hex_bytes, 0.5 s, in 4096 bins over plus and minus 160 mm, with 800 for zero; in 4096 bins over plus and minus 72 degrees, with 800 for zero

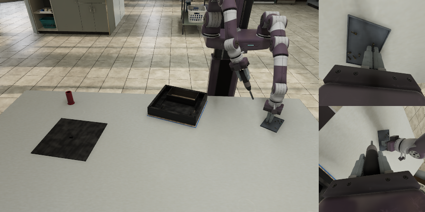R 508 633 1220, 48 87 -12, 70 -46 -55, 35. L 664 850 1099, 6 99 8, -83 0 55, 6. Base. Camera 877, 0 56 83, 100 0 0

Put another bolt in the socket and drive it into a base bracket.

8047FE7FD800800800BC2810806884800800800EA2800800800
